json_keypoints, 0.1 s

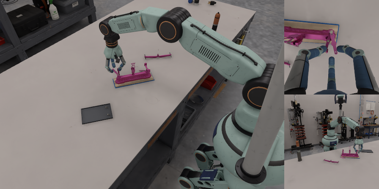R 660 18 86, 0 -1 -100, 88 48 0, 32, tips 0 -24 147, 21 12 146, -20 12 146. Base. Camera -14 649 836, 42 -54 -73, -79 -61 -1
{"arm": {"points": [660.2, 18.7, 206.3, 637.5, 5.5, 86.4, 683.1, 30.2, 86.2], "thumb": [0.0, -23.9, 147.1], "index": [20.9, 12.4, 146.5], "middle": [-20.4, 11.9, 146.4]}, "base": [0.0, 0.0, 0.000]}

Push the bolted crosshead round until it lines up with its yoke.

{"arm": {"points": [660.3, 18.6, 206.1, 637.6, 5.4, 86.2, 683.2, 30.1, 86.1], "thumb": [0.0, -23.9, 146.1], "index": [21.1, 12.0, 146.3], "middle": [-21.1, 12.3, 146.3]}}
